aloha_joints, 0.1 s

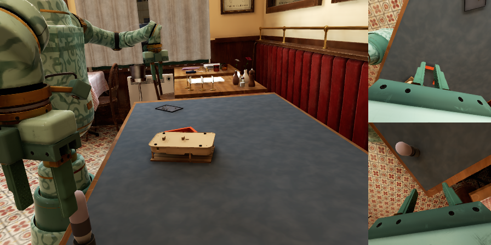R joints 18 103 -38 69 136 -85 -75, 293 -714 259, 0 0 -100, 94 -34 1, 62. L joints 58 67 -53 122 121 -123 21, 389 322 250, 1 1 -100, 94 33 1, 22. Torso joints 373. Base. Camera 474 -1046 465, 2 95 -31, 100 -4 -6
[1.017, 1.164, -0.928, 2.121, 2.118, -2.142, 0.374, 0.20, 0.313, 1.791, -0.661, 1.203, 2.373, -1.483, -1.316, 0.57, 0.373, 0.000, 0.000, 0.000]

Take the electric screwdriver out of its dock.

[0.972, 1.292, -0.863, 2.082, 2.134, -2.079, 0.200, 0.20, 0.328, 1.796, -0.708, 1.174, 2.390, -1.468, -1.366, 0.56, 0.373, 0.000, 0.000, 0.000]
